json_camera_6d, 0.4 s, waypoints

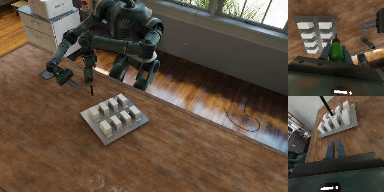R -432 -63 1503, 79 61 -10, -60 71 -37, 10. L -298 -124 1306, -6 73 68, -42 -64 64, 35. Base. Camera 1091, 5 -73 -68
{"right": {"position": [-0.432, -0.063, 1.503], "rotation": [0.155, -0.348, -0.925, -0.595, 0.714, -0.368], "gripper": 0.010}, "left": {"position": [-0.298, -0.124, 1.306], "rotation": [-0.905, 0.252, -0.344, -0.423, -0.637, 0.645], "gripper": 0.035}, "base": [0.000, 0.000, 0.000]}

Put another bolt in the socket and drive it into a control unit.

{"right": {"position": [-0.508, -0.107, 1.562], "rotation": [-0.017, 0.289, -0.957, -0.814, 0.552, 0.181], "gripper": 0.010}, "left": {"position": [-0.227, -0.072, 1.269], "rotation": [-0.905, 0.253, -0.342, -0.422, -0.636, 0.646], "gripper": 0.000}, "base": [0.000, 0.000, 0.000]}
